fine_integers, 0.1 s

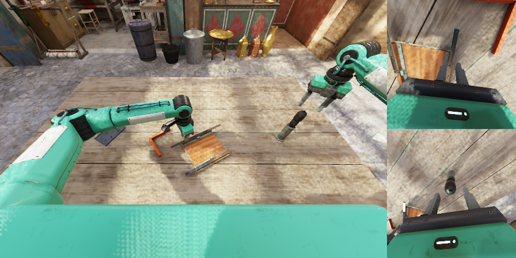R 562 -503 245, 0 0 -100, -50 -86 0, 60. L 522 43 71, 0 1 -100, 88 48 0, 21. Base. Head 0 52. Camera 131 -3 642, 61 0 -79, 0 -100 0
56175,-50299,24539,-30303,8191,24,5960,52236,4343,7080,-15988,-26991,-110,2150,0,0,0,0,9084

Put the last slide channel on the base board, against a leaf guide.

56149,-50237,24580,-30309,8193,15,5960,51425,8363,8405,-15966,-26989,-106,2550,0,18,0,16,9084
